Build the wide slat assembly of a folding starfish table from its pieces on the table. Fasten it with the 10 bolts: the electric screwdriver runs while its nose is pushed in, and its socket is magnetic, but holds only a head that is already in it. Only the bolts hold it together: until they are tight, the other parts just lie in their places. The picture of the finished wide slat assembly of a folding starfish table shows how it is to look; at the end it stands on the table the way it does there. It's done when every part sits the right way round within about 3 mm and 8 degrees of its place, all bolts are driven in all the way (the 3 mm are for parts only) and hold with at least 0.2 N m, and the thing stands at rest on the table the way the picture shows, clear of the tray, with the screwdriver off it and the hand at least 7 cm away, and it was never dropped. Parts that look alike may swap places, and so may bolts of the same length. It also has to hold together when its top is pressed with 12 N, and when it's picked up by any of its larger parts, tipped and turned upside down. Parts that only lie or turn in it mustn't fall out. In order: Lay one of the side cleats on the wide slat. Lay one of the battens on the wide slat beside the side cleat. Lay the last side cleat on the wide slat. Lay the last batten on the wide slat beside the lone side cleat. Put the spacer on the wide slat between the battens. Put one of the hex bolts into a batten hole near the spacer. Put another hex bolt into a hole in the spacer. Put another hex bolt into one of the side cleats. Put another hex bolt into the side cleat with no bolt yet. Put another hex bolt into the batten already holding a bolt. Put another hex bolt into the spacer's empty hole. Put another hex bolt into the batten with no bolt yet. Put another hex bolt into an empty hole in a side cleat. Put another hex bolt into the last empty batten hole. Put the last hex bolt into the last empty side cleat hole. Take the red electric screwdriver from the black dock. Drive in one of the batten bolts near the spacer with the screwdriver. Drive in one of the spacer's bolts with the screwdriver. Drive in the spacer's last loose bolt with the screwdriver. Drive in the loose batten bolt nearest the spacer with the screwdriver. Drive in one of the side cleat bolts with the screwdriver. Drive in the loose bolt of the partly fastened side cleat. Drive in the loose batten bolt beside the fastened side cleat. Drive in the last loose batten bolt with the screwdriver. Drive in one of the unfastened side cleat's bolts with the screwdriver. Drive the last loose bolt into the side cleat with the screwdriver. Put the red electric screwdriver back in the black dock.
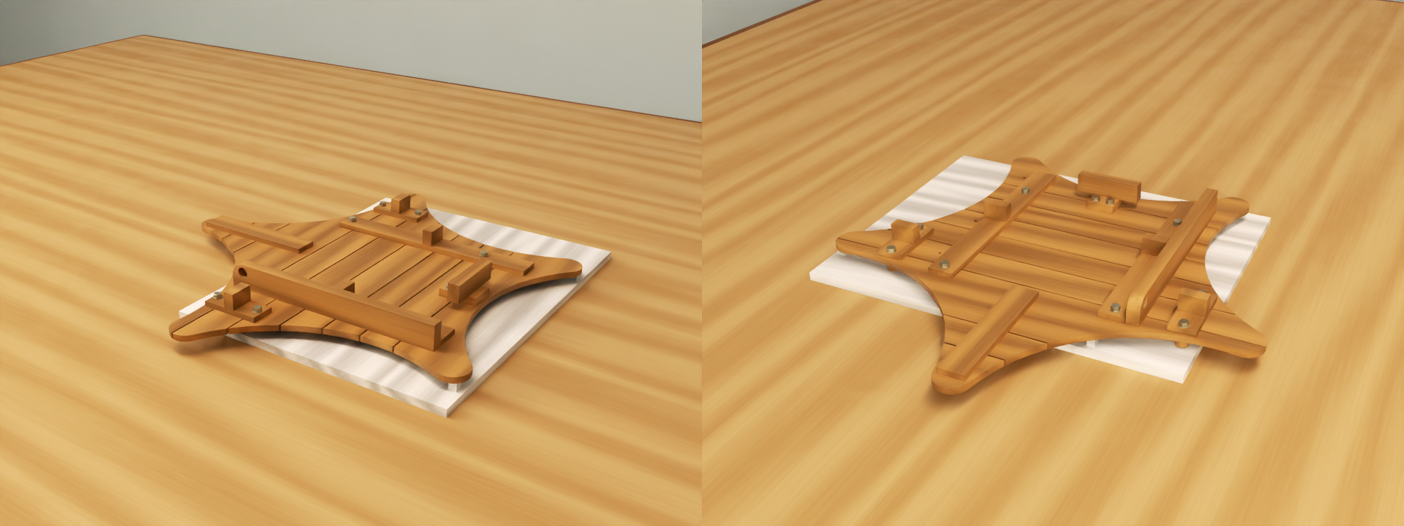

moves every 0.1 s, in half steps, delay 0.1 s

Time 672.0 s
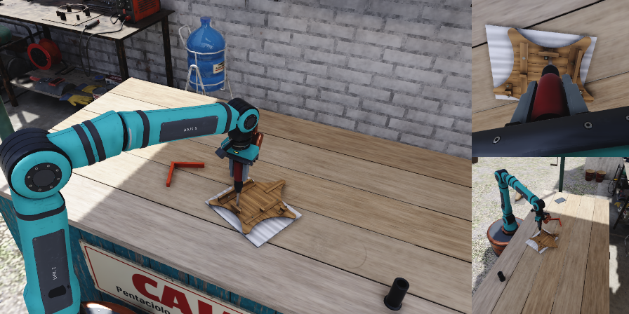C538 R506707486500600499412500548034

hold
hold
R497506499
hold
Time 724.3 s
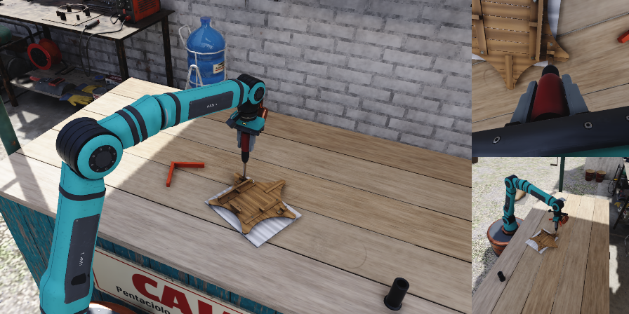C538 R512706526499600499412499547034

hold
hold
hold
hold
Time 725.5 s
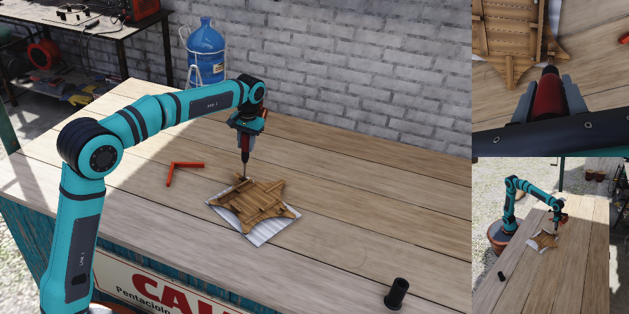C538 R512706526498600499412499547034

hold
hold
hold
hold
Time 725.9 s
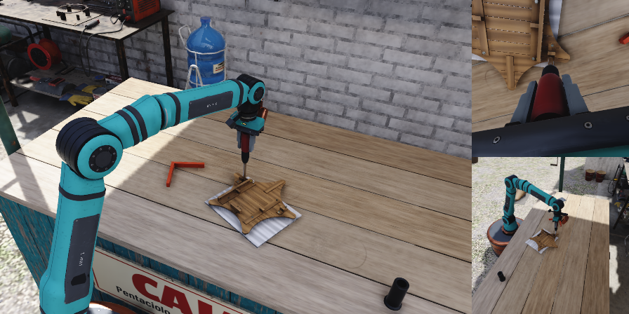C538 R512706526499600499412499547034

hold
hold
hold
R501514502
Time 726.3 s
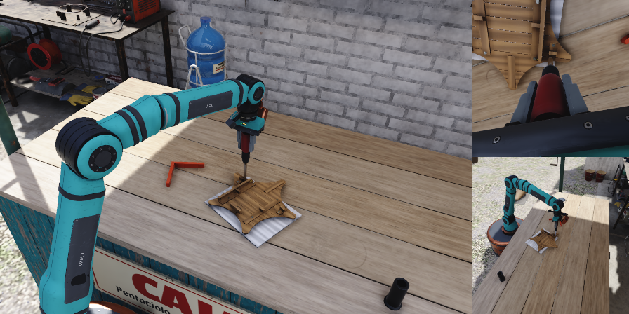C538 R513706525500600498412501547034

hold
hold
hold
hold
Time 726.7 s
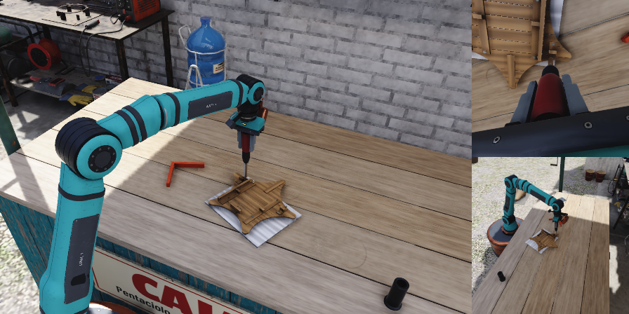C538 R513706525501600498412502547034

hold
hold
R496516497
hold
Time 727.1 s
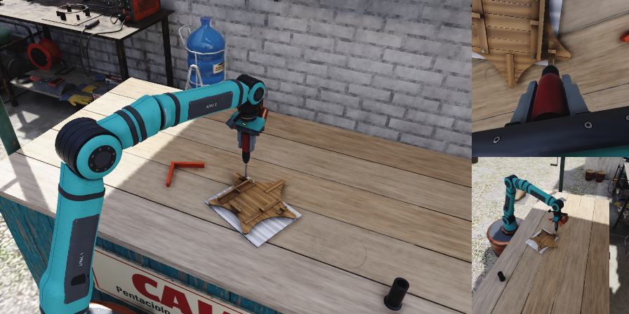C538 R513706526501600499412501548034

hold
hold
hold
hold
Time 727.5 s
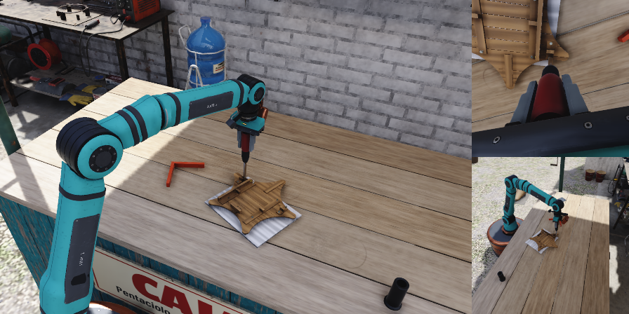C538 R512706526499600500412499547034

hold
hold
hold
hold
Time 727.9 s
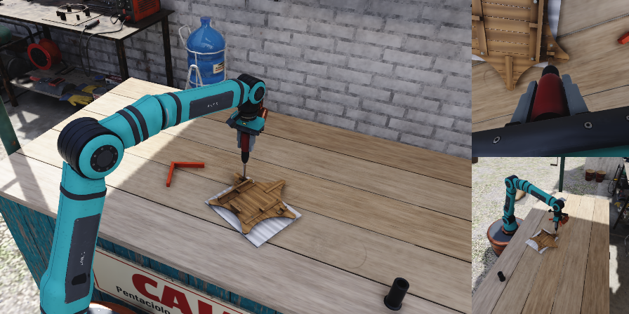C538 R512706526499600499412499547034

hold
hold
hold
hold
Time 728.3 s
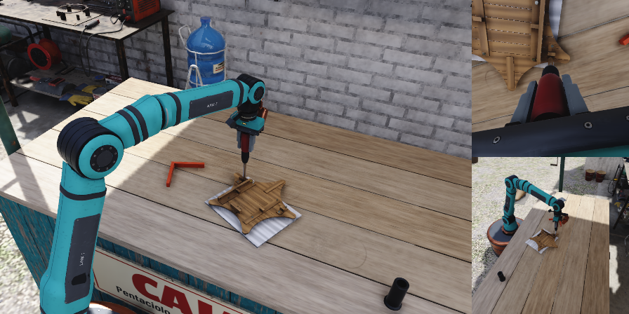C538 R512706526498600498412500547034

hold
hold
R496512502
R500508500
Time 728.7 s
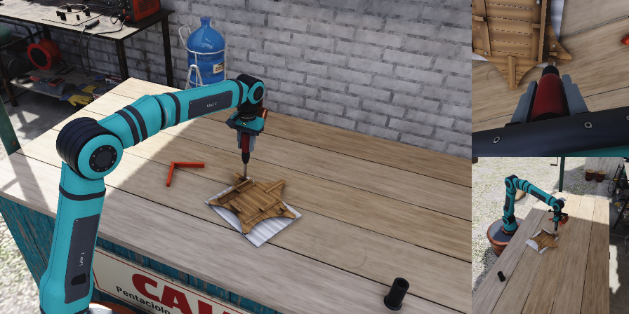C538 R512706526499600497412501547034

R500496496
R497478495
R496460497
R502448499
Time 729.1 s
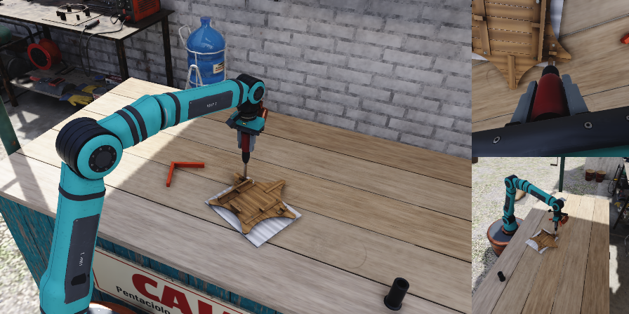C538 R512705525499600497412501547034

R496446493
R494462494
R495490496
R496510497
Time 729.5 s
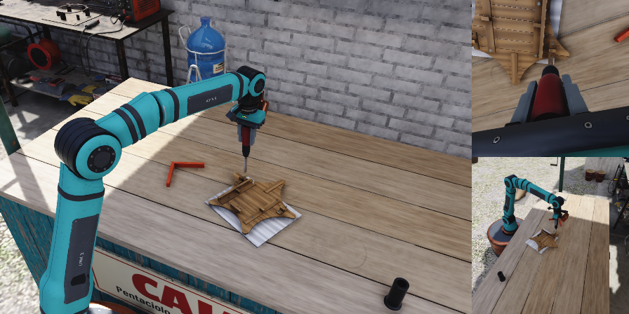C538 R513698525500600499412500547034

R498516496498502501500
R499514498
R497506499
R497500499
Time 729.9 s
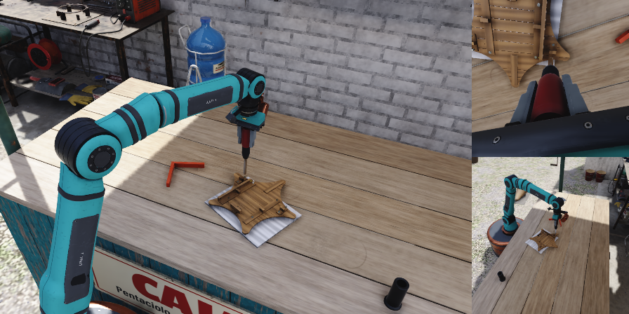C538 R513701525499600498412500548034

hold
hold
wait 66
R497500504
R499506507
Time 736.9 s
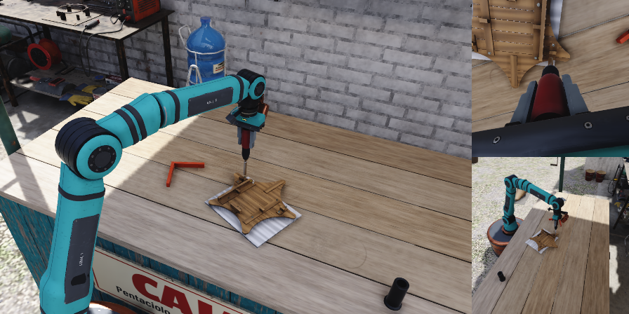C538 R513702525499600498412500548034

R499510510
R499512507
R497510504
R497506499
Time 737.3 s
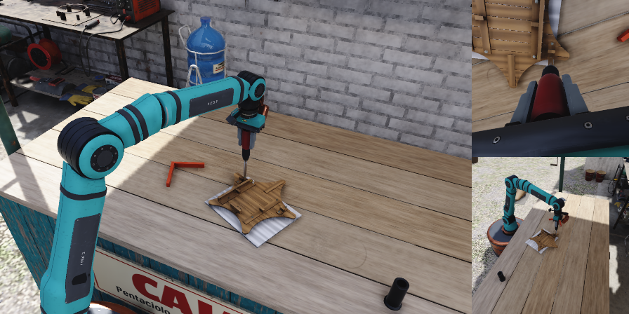C538 R513704526499600498412500548034

R496504497
hold
hold
hold
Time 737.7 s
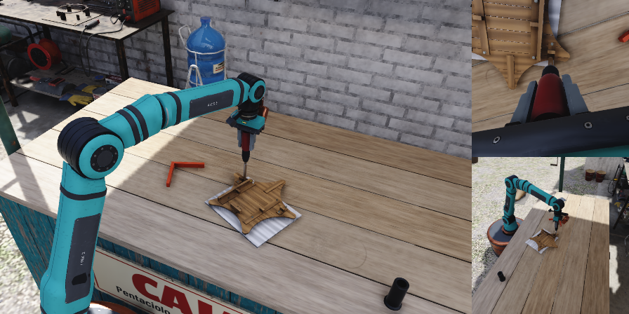C538 R513705526499600498412500548034

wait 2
R497498499
R497502499
R497506499
R497510499
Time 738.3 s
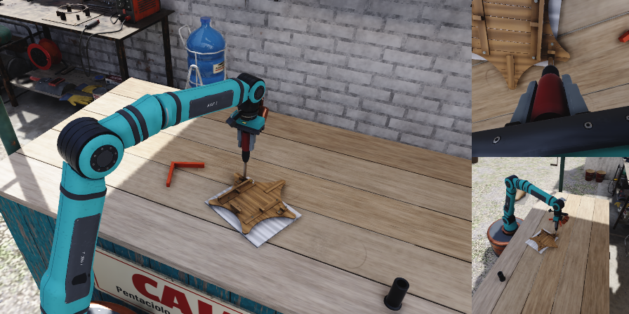C538 R513706526499600498412500548034

R497508499
hold
hold
hold
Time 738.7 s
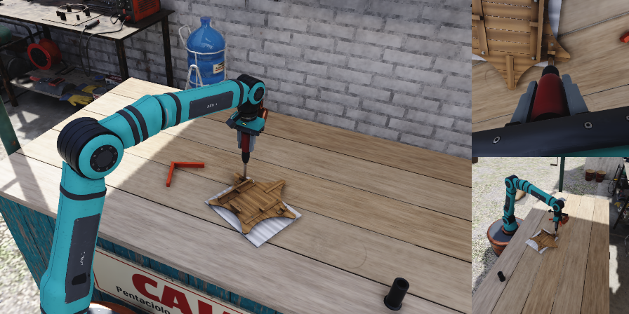C538 R513707526500600498412501548034

hold
hold
hold
hold
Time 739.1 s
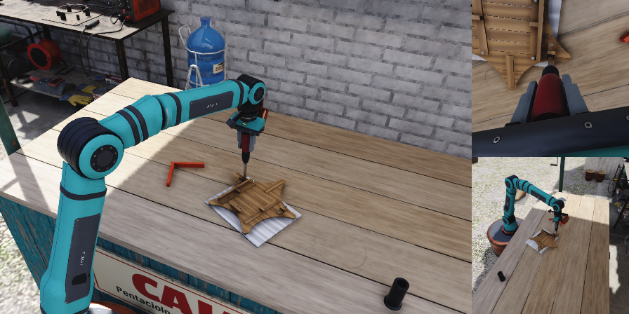C538 R513707526500600498412501548034

R499504498
hold
hold
R497504499
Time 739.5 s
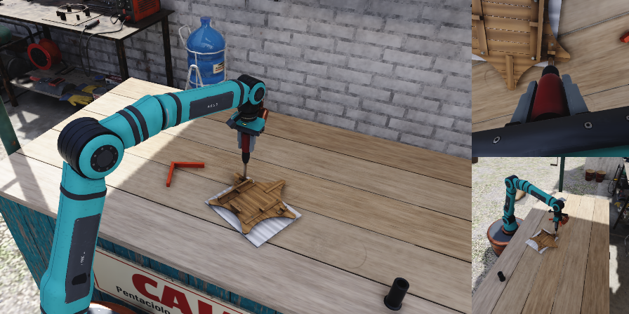C538 R513707526499600498412500548034

hold
hold
R497504499
hold
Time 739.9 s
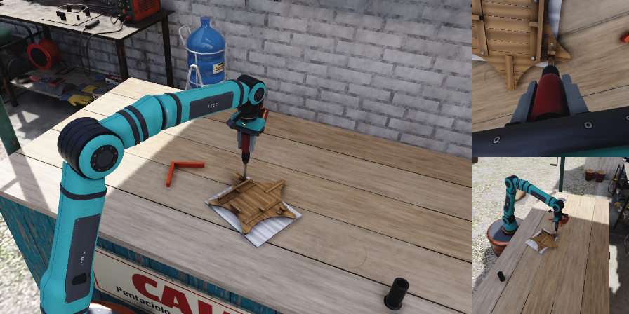C538 R513707526499600498412500548034

hold
hold
hold
R497504499
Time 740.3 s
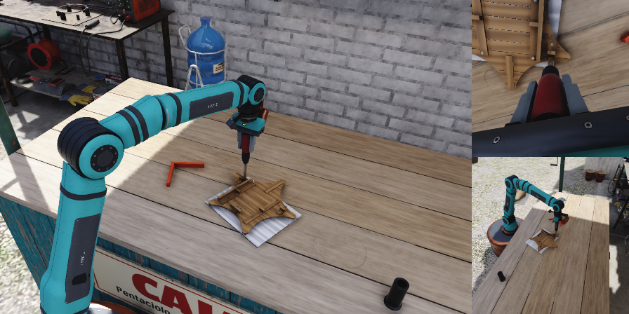C538 R513707526499600498412500548034

hold
hold
hold
hold
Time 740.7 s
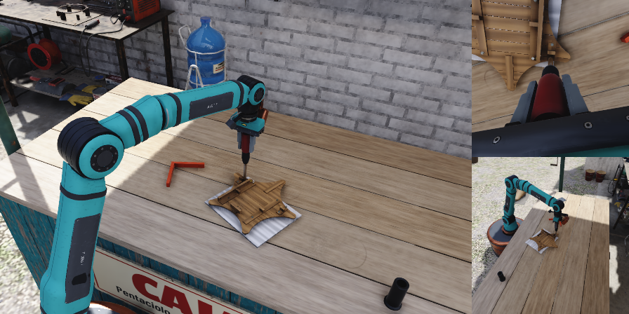C538 R513708526500600498412501548034

R499504498
hold
hold
R497504499
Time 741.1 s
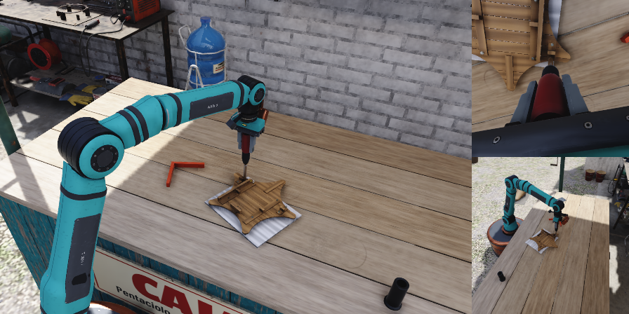C538 R513708526499600498412500548034

hold
hold
hold
hold
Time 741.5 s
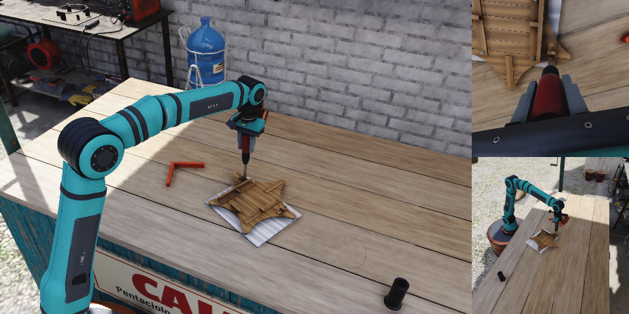C538 R513708526499600498412500548034

hold
R497504499
hold
hold
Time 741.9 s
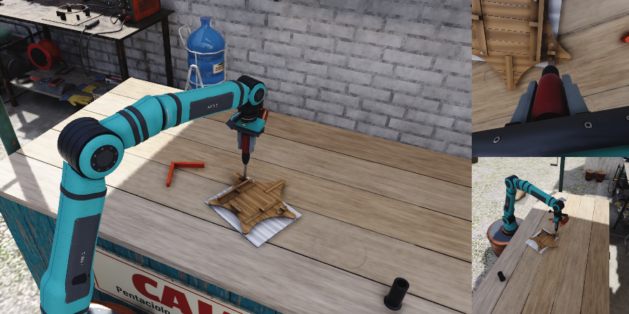C538 R513708526499600498412500548034

hold
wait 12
R502502499501500502500
R507498496503500505500
R518494490508500514500
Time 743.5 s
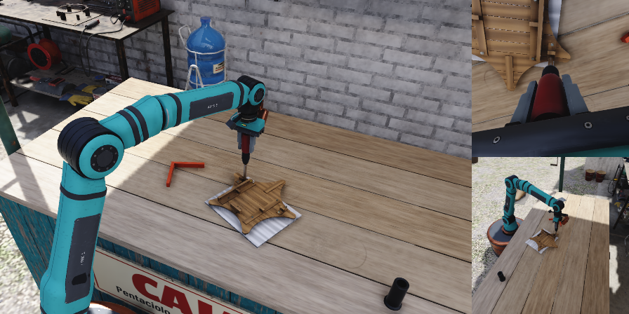C538 R513708526499600498412500548034

R528494485513500523500
R539500479518500529500
R542506477520500532500
R544508476520500532500
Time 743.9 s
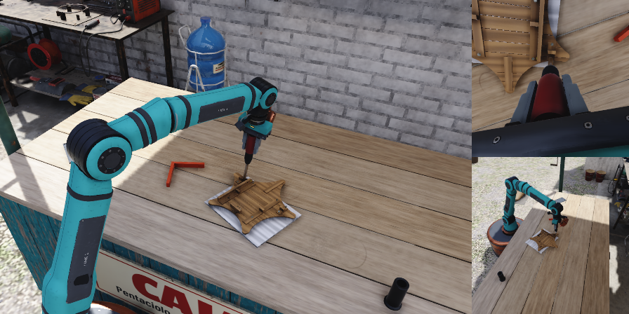C538 R517707524486599504413486548034

R541510475519500531500
R532508480513500525500
R520502487509500516500
R504490495502500504500
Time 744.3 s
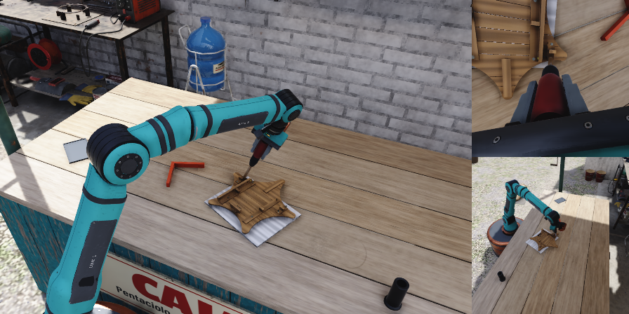C538 R524709521466593516419463545033

R492476502496500493500
R486470503496500489500
R489474501
R493478499496500493500
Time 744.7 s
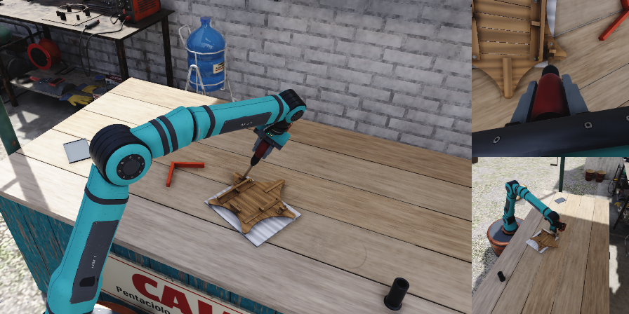C538 R524707521467593516418463545034

R495476498495500491500
R491470496491500484500
R488468491490498478500
R486472487487498473500
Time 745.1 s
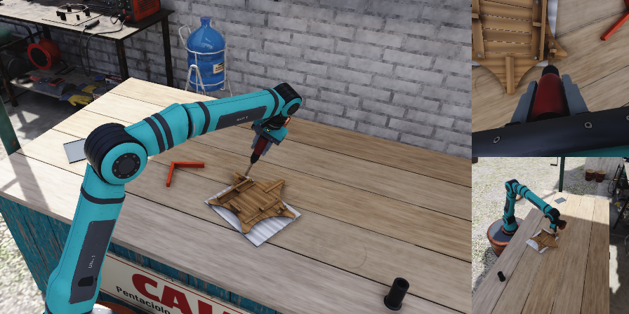C538 R523704520472595513417469546034

R486478487485500469500
R487488489486500469500
R489494488487500471500
R491500491489500479500
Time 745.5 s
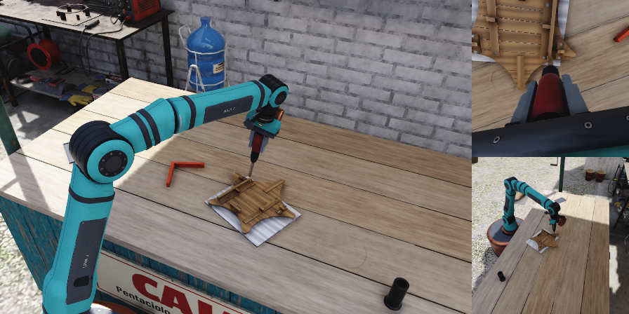C538 R521701519486599506413485547034

R494500494491500484500
R495500496
hold
hold
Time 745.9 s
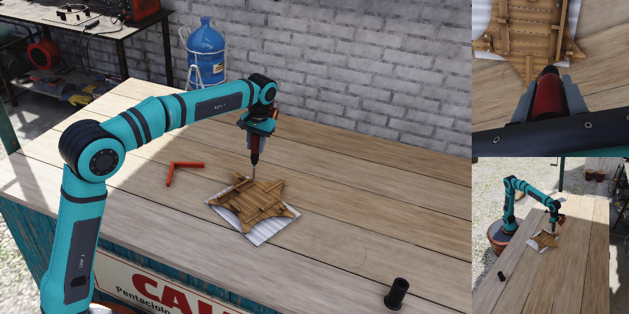C538 R520702517499600499412499548034

hold
hold
hold
hold
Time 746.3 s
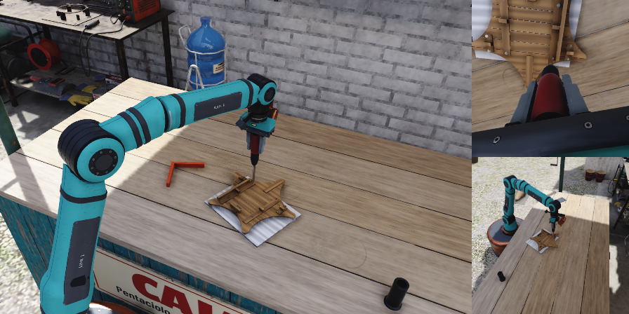C538 R520702517499600499412500548034

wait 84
R497500504
R496508509
R496512509
R497512506
R496508502
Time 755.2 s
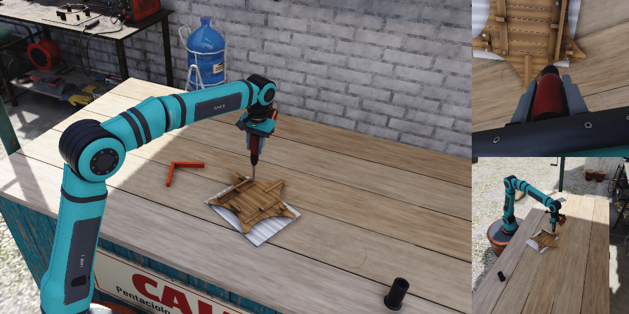C538 R520703519499600499412500547034

R497506499
hold
hold
hold
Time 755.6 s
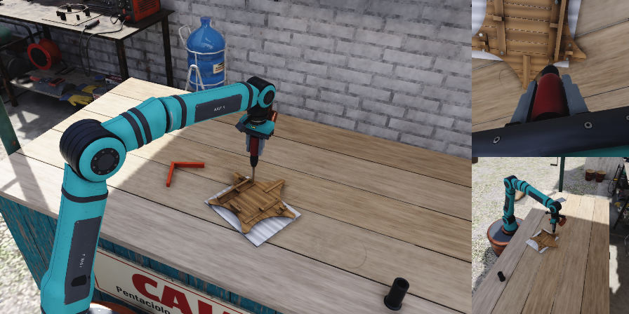C538 R520705519499600499412500548034

hold
R497496499
R497498499
R497500499
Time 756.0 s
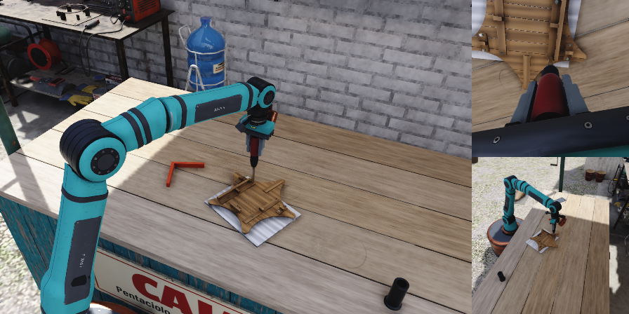C538 R520705519499600499412500548034

R497504499
R497506499
R497510499
R499510498
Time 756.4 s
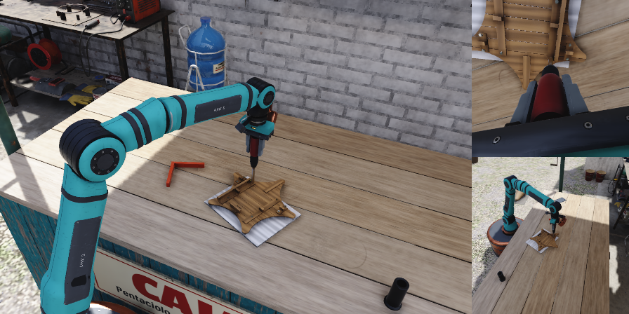C538 R520706519499600499412500548034

hold
hold
hold
hold
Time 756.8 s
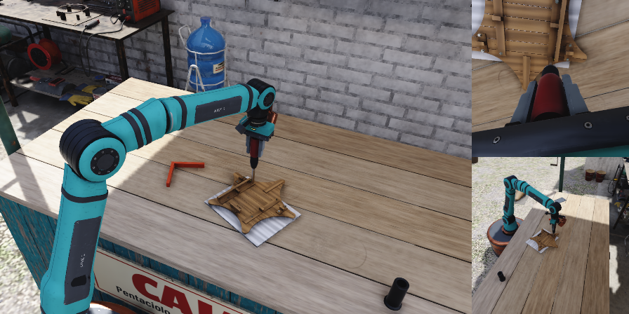C538 R520707519499600499412500548034

R497504499
hold
R497506499
hold
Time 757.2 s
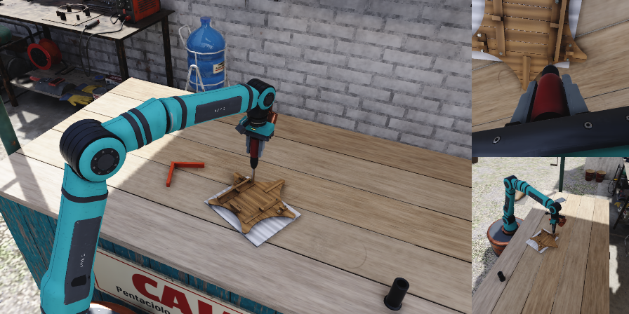C538 R520707519499600499412500548034

hold
hold
hold
hold
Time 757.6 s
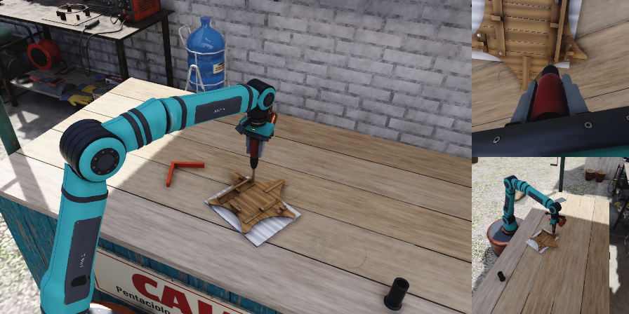C538 R520707519499600499412500548034

R497506499
hold
hold
hold
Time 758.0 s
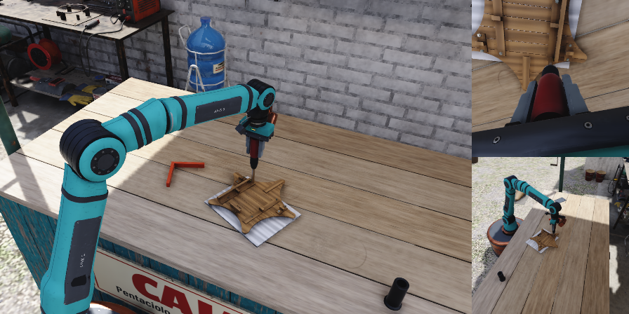C538 R520707519499600499412500548034

hold
hold
hold
hold
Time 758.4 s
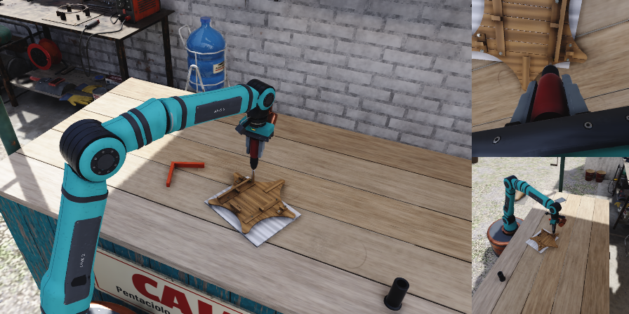C538 R520707519499600499412500547034

R497506499
hold
hold
hold
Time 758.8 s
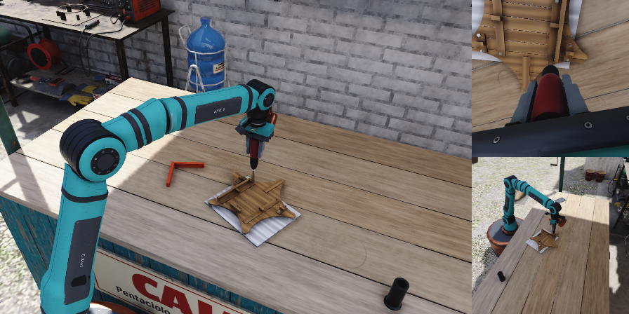C538 R520707519499600499412500548034

hold
hold
hold
hold
